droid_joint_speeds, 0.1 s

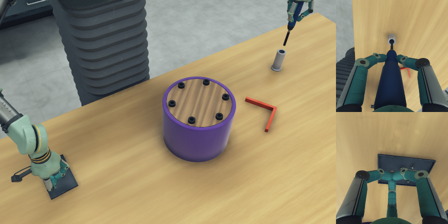R joints 65 48 -100 68 -114 67 26, 509 -405 37, 0 0 -100, -93 37 0, 0, tips 0 -7 133, 7 4 133, -7 4 133. L joints 80 71 -81 53 -126 106 -6, 444 670 274, 0 1 -100, 70 71 0, 23, tips 0 19 146, 19 -11 146, -15 -9 146. Torso joints 481. Base. Camera 1130 -340 973, -56 34 -76, 51 86 0

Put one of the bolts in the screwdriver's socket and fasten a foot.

[0.00, 0.00, 0.00, 0.00, 0.00, 0.00, 0.00, 1.00, 0.000, 0.000, 0.000, 0.000, 0.000, 0.000, 0.000, 0.000, 0.000, 0.00, 0.06, 0.01, 0.23, -0.02, 0.03, 0.16, 0.94, 0.000, 0.000, 0.000, 0.000, 0.000, 0.000, 0.000, 0.000, 0.000, 0.000, 0.000, 0.000, 0.00]
